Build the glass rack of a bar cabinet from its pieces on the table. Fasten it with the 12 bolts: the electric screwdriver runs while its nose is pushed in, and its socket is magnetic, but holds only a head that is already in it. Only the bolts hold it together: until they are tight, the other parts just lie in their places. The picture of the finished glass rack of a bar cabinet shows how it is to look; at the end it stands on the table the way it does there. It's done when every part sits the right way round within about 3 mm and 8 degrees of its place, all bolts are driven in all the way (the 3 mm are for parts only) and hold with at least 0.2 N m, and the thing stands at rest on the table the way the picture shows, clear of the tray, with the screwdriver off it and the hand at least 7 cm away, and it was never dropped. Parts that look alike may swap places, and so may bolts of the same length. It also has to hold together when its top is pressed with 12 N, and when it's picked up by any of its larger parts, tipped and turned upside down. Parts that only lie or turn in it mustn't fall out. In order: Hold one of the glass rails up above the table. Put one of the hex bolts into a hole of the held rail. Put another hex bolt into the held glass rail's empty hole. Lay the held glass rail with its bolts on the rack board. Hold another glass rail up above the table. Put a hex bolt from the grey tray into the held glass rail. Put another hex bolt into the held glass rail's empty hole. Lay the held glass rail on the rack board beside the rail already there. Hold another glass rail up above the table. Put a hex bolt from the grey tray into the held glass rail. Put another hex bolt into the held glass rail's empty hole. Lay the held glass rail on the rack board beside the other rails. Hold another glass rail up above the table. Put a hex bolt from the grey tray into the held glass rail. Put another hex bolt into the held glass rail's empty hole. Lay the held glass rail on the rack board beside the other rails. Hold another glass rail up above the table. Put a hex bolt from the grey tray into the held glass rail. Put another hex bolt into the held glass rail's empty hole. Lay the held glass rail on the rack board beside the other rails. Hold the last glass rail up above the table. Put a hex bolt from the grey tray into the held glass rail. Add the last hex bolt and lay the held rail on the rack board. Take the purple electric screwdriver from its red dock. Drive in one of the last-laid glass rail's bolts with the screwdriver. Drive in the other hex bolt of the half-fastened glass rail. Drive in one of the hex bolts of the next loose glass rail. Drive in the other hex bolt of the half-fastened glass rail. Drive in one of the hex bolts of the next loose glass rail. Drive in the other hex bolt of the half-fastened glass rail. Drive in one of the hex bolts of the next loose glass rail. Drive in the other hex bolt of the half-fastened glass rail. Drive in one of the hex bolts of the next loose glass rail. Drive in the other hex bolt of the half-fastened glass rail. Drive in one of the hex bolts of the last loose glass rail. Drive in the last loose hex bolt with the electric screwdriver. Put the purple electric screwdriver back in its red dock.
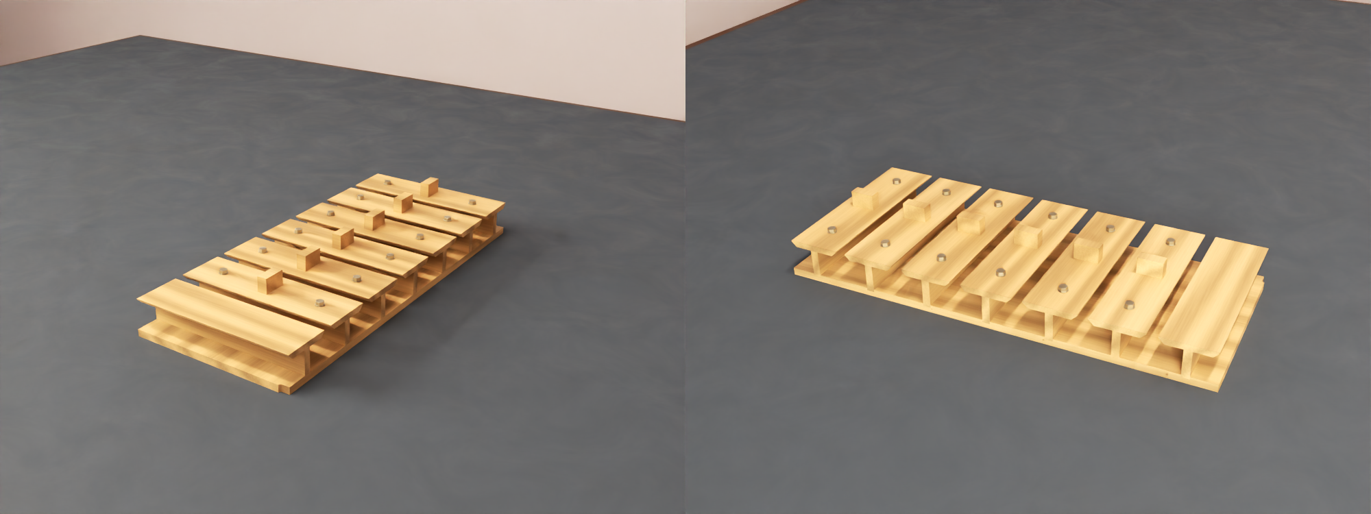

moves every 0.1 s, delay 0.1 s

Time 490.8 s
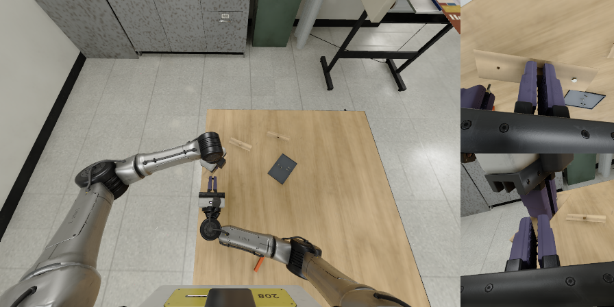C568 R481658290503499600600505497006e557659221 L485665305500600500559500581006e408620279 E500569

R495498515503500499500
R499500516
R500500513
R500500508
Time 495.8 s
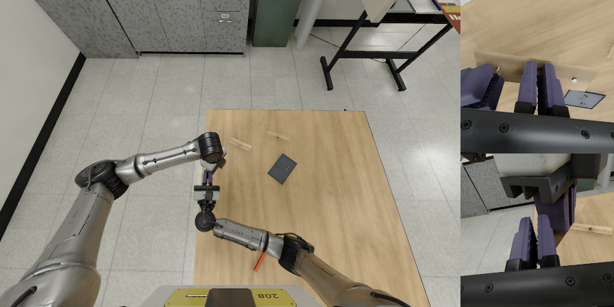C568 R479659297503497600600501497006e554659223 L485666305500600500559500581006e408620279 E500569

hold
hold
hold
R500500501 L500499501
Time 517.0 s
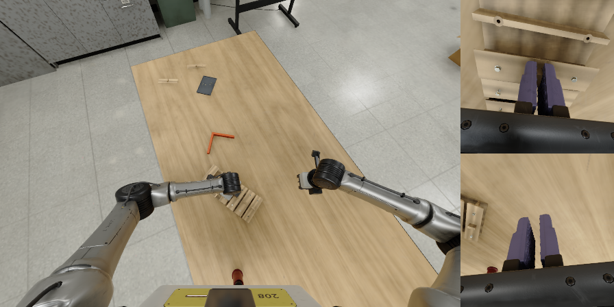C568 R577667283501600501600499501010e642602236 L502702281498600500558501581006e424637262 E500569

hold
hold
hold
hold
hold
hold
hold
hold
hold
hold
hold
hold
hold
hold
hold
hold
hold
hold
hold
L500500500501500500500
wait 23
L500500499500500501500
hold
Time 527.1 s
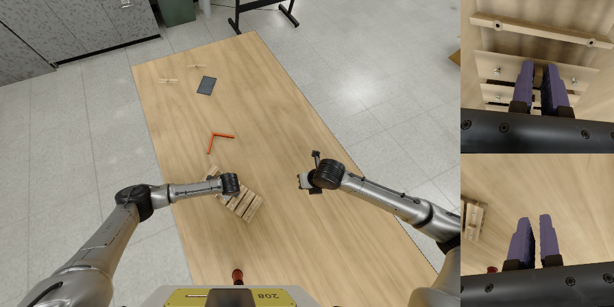C568 R577667283501600501600499501010e642602236 L501704280500600500558500581013e424638260 E500569

hold
hold
hold
hold
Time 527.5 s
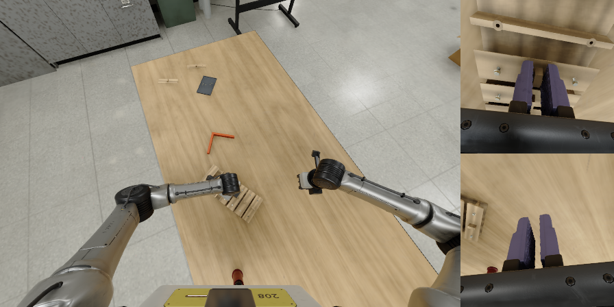C568 R577667283501600501600499501010e642602236 L501704280500600500558500581013e424638260 E500569

hold
hold
Le501504495
hold
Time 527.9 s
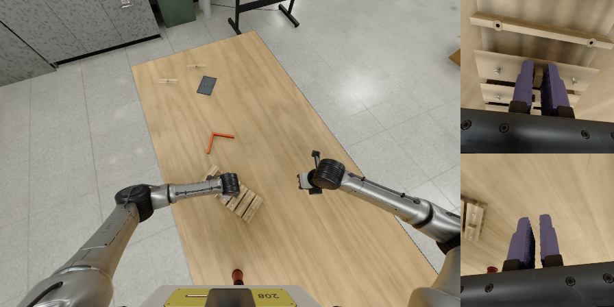C568 R577667283501600501600499501010e642602236 L501704281500600500558500581013e424639260 E500569

hold
hold
hold
hold
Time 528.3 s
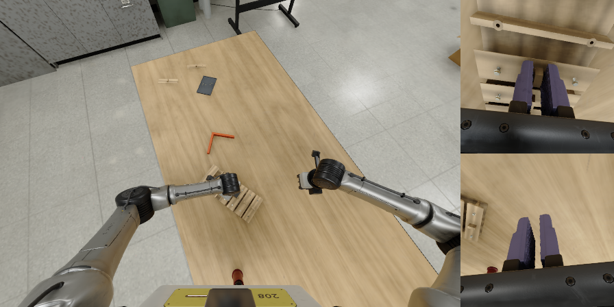C568 R577667283501600501600499501010e642602236 L501704280500600500558500581013e424639259 E500569

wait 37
L500499500500500500486
hold
hold
hold
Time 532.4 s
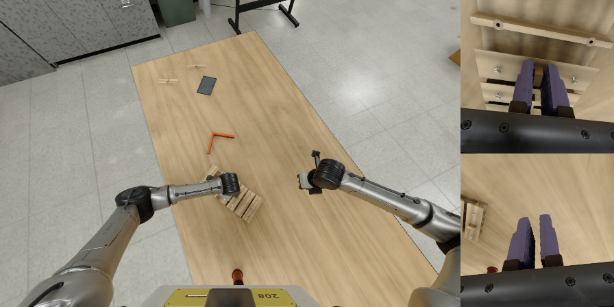C568 R577667283501600501600499501010e642602236 L501703280500600500558500581007e424639259 E500569

hold
hold
hold
hold
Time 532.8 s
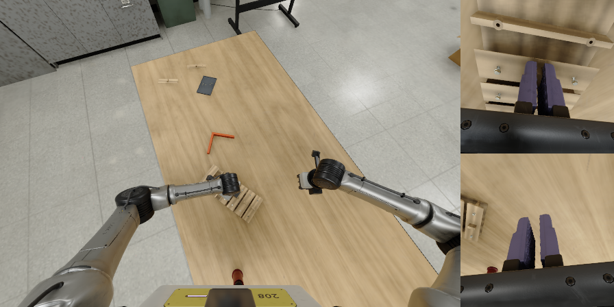C568 R577667283501600501600499501010e642602236 L501703280500600500558500581006e424639259 E500569

hold
hold
hold
hold
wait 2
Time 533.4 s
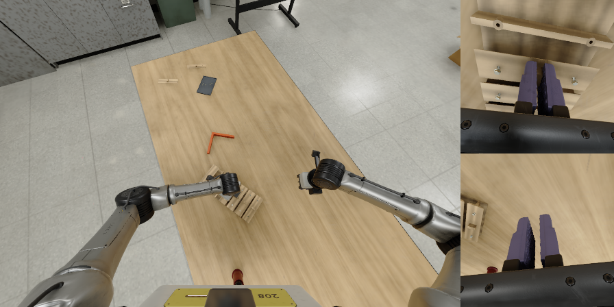C568 R577667283501600501600499501010e642602236 L501703280500600500558500581006e424639259 E500569

hold
hold
hold
hold
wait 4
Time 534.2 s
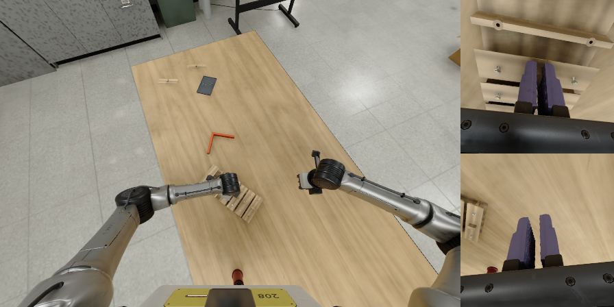C568 R577667283501600501600499501010e642602236 L501703280500600500558500581006e424639259 E500569

L500499500
hold
L500499500
L500499500
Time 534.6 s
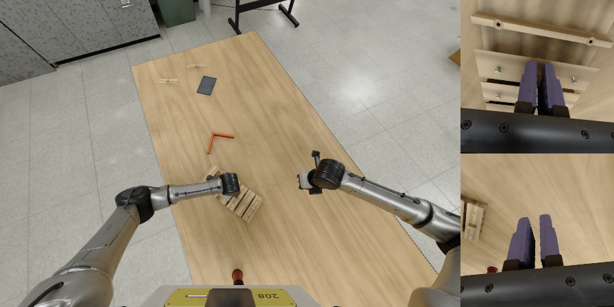C568 R577667283501600501600499501010e642602236 L501703280500600500558500581006e424639259 E500569

L500498500
hold
L500499500
L500499500
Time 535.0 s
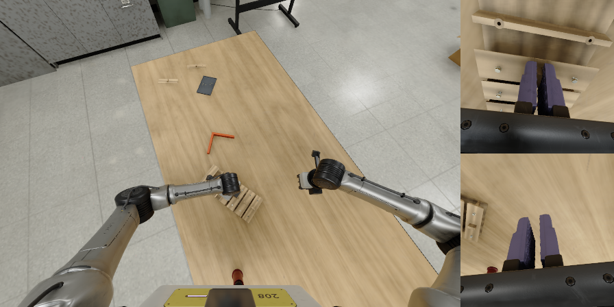C568 R577667283501600501600499501010e642602236 L501703280500600500558500581006e424639259 E500569

hold
L500499500
L500499500
L500498500
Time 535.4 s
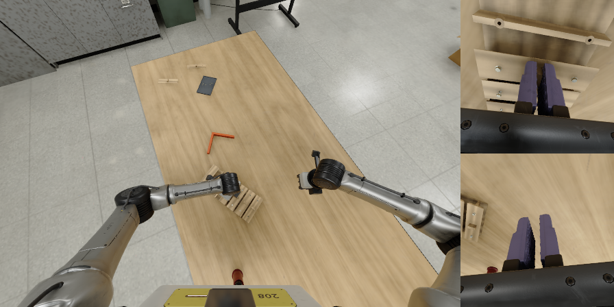C568 R577667283501600501600499501010e642602236 L501702280500600500558500581006e424639259 E500569

hold
L500499500
L500499500
hold
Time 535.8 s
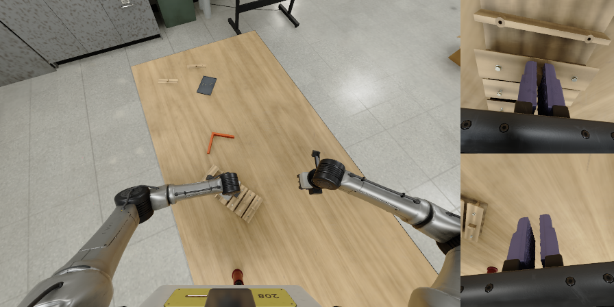C568 R577667283501600501600499501010e642602236 L501702280500600500558500581006e424639260 E500569

hold
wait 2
Le501504495
hold
hold
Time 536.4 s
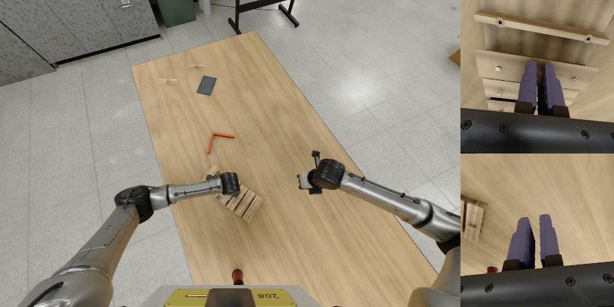C568 R577667283501600501600499501010e642602236 L501701280500600500558500581006e424639259 E500569

hold
hold
hold
hold
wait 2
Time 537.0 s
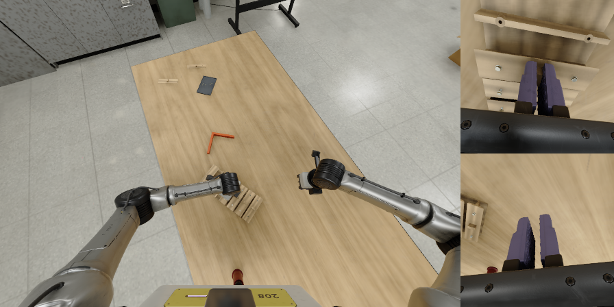C568 R577667283501600501600499501010e642602236 L501702280500600500558500581006e424640258 E500569

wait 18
L500500499501500500500
hold
hold
hold
hold
hold
hold
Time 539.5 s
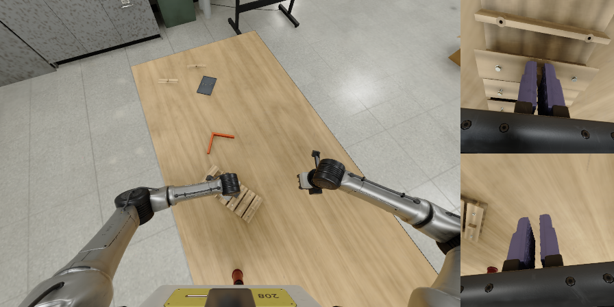C568 R577667283501600501600499501010e642602236 L501702280500600501558499581006e424640258 E500569

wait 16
L500501500
L500502500
L500503500
L500503500
L500502500
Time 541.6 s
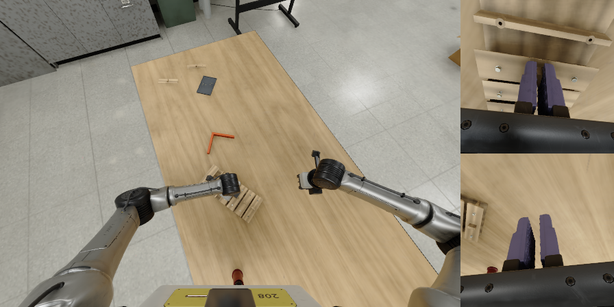C568 R577667283501600501600499501010e642602236 L501703280500600501558499581006e424640258 E500569

L501502500500500500514
L501502500500500500507
hold
hold
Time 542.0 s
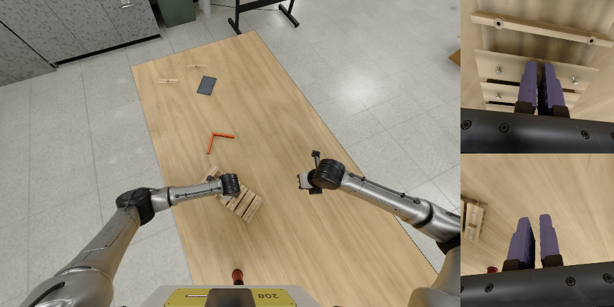C568 R577667283501600501600499501010e642602236 L502703280500600501558499581012e424640258 E500569

hold
hold
hold
hold
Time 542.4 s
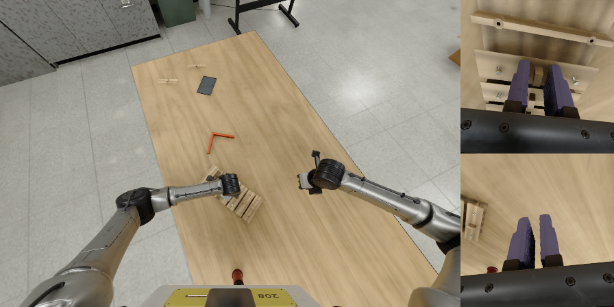C568 R577667283501600501600499501010e642602236 L502703280500600501558499581014e424640258 E500569

hold
hold
hold
hold
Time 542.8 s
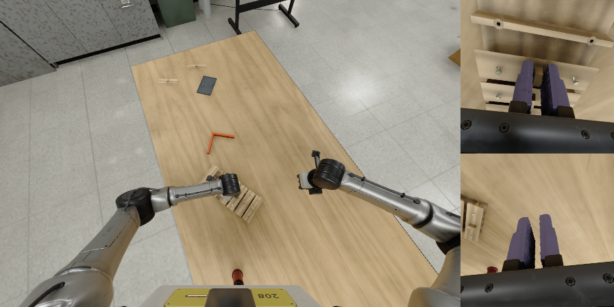C568 R577667283501600501600499501010e642602236 L502703280500600501558499581013e424640258 E500569

hold
hold
hold
Le500502497
hold
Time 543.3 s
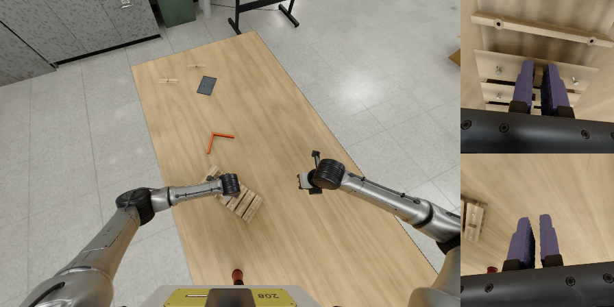C568 R577667283501600501600499501010e642602236 L501703280500600501558499581013e424641257 E500569

hold
hold
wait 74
L500498500
L500493500
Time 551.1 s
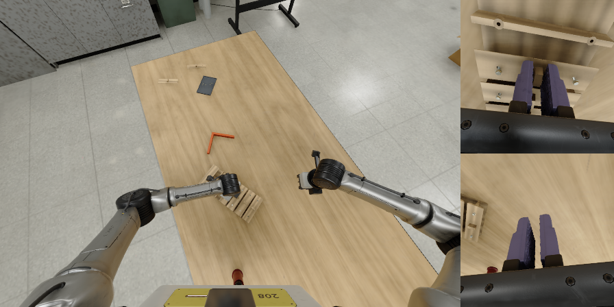C568 R577667283501600501600499501010e642602236 L501703280500600501558499581013e424641257 E500569

L500485500
L499472500
L499464500500501500520
L499466500
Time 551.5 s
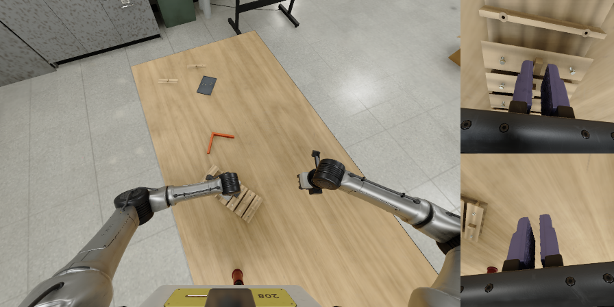C568 R577667283501600501600499501010e642602236 L501695280500600501558499581013e422639259 E500569

L500475500
L501487500
hold
hold
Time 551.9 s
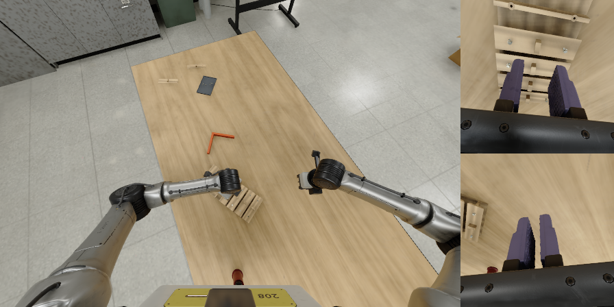C568 R577667283501600501600499501010e642602236 L501686280500600501559499581033e421637261 E500569

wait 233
L500501500500500500490
L500503500
L500506500
L500511500500499500500
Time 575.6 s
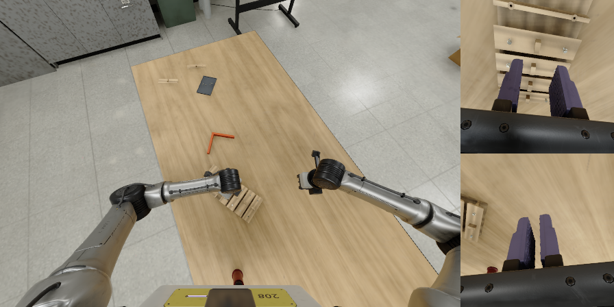C568 R577667283501600501600499501010e642602236 L501687280500600501559499581030e422637261 E500569

L499516500
L499520500
L499522500
L500522500
